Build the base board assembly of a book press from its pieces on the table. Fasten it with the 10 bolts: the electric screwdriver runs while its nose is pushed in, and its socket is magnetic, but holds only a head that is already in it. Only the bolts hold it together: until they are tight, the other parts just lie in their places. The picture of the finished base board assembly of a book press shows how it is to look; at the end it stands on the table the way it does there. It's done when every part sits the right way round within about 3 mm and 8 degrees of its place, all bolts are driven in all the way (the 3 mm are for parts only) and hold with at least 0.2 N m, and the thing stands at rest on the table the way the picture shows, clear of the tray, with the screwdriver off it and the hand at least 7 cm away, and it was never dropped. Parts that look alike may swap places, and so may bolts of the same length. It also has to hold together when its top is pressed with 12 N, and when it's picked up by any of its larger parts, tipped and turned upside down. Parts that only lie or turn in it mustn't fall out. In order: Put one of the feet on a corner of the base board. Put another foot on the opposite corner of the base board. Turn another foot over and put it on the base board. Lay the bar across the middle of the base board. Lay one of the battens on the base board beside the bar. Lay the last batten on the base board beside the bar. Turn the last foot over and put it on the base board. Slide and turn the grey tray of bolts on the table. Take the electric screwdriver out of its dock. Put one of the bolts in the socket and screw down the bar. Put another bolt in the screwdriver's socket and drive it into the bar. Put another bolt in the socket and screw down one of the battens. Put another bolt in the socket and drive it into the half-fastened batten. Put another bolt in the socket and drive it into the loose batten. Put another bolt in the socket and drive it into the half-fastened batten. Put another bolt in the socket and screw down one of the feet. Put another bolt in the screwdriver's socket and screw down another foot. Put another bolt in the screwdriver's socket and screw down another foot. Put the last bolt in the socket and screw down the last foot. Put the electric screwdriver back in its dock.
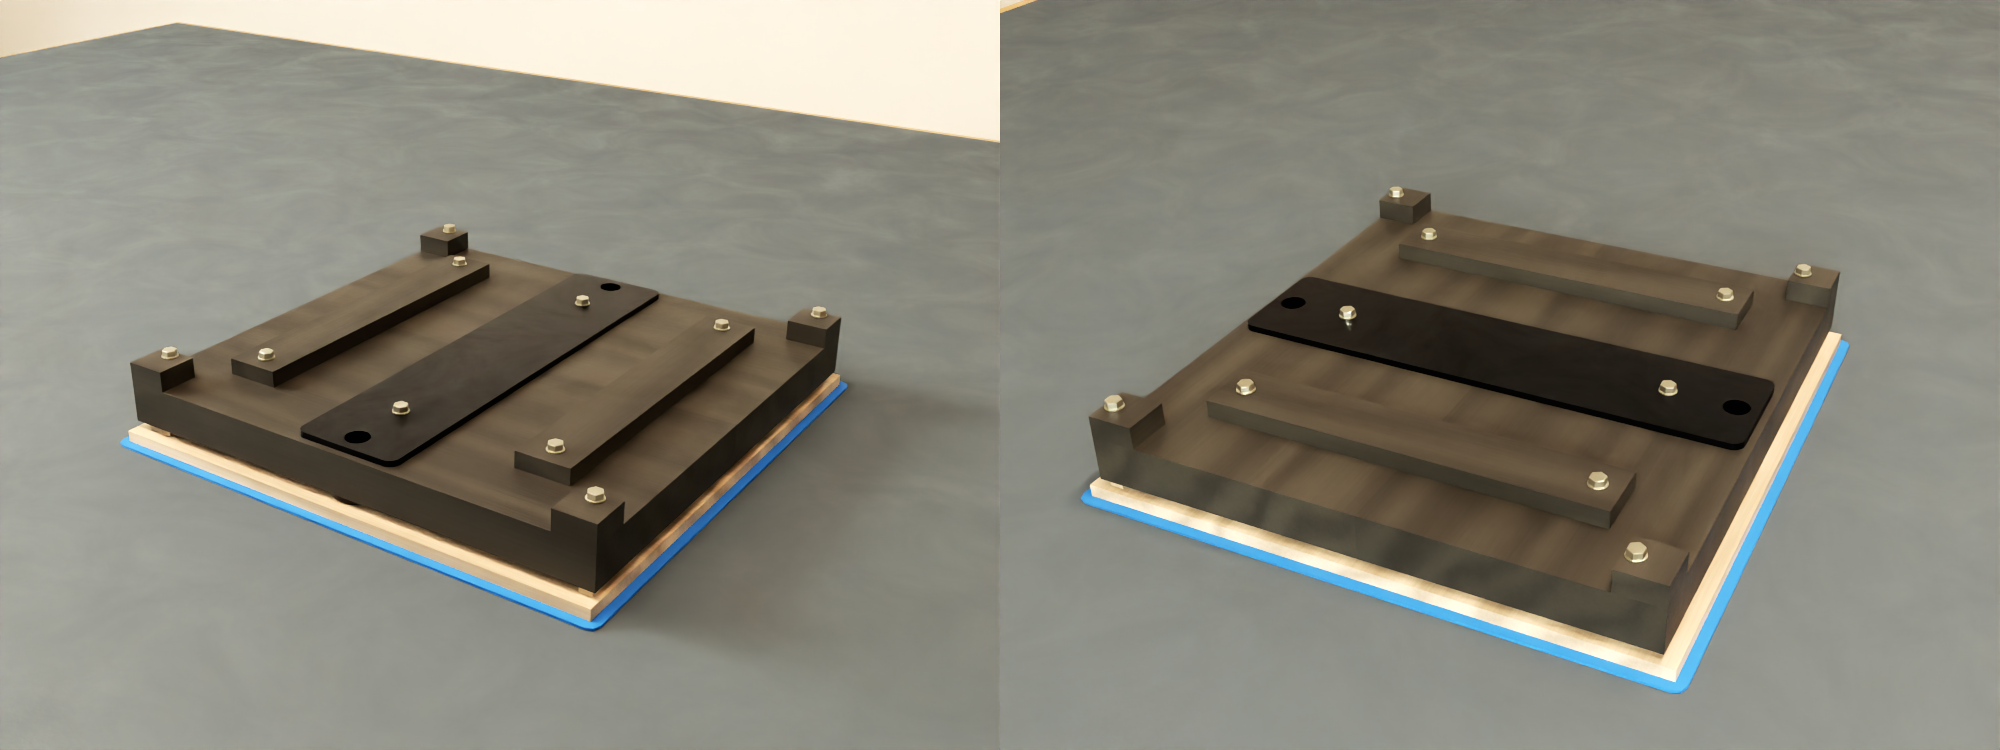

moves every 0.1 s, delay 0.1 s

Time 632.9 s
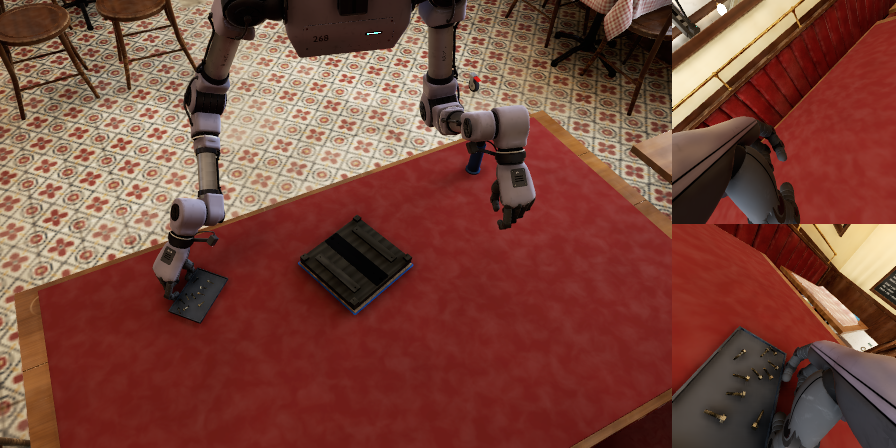C550 R394802443500600500449500414024t515520608i523573609m505543574r489540566l473538559e413717536 L593735448499600500481499598015t515475608i523432609m505457574r489460566l473463559e569725539

Rt507498501i500501501
hold
Rt508499501
hold
hold
hold
Rt508498501i500501500
hold
hold
Ri500501500
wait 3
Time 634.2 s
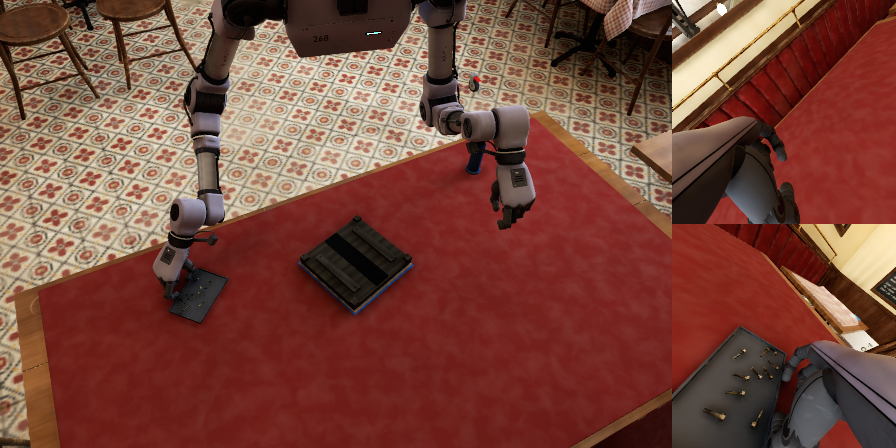C550 R394802443500600501449501414024t516519608i523574610m505543574r489540566l473538559e412717536 L593735448499600500481499598015t515475608i523432609m505457574r489460566l473463559e569725539

hold
Ri500499500
hold
Rt507498501
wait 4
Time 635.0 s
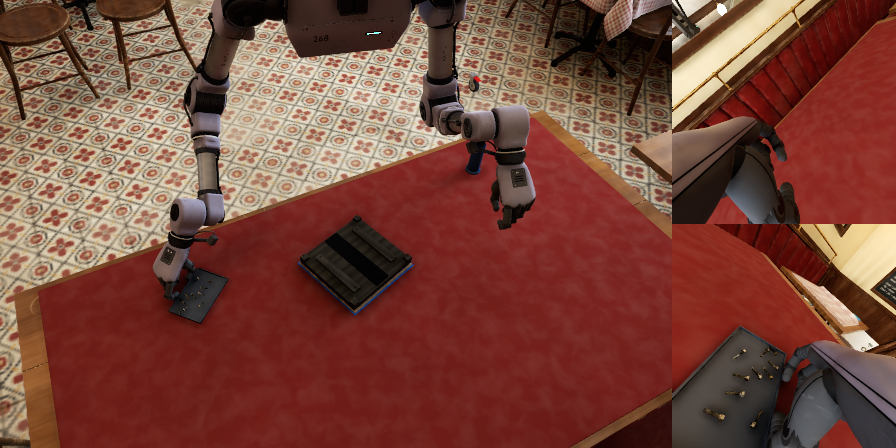C550 R394802443500600501449501414024t516519608i523573610m505543574r489540566l473538559e412717536 L593735448499600500481499598015t515475608i523432609m505457574r489460566l473463559e569725539

hold
hold
hold
Rt506499501
hold
R506502498499501500500
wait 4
